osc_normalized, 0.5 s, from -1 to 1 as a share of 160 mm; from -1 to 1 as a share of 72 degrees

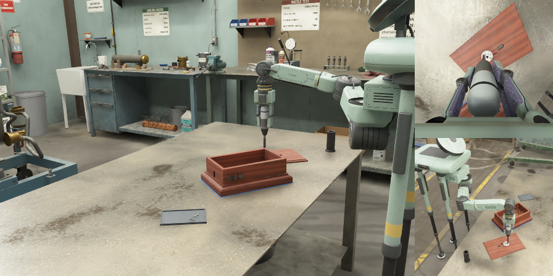R 739 -287 932, 0 0 -100, -99 -17 0, 35. Base. Camera -55 1309 1359, 55 -79 -27, -82 -57 -3

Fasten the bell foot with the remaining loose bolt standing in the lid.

[0.002, -0.001, -0.034, 0.000, 0.000, 0.000, 0.57, 0.000, 0.000, 0.000]
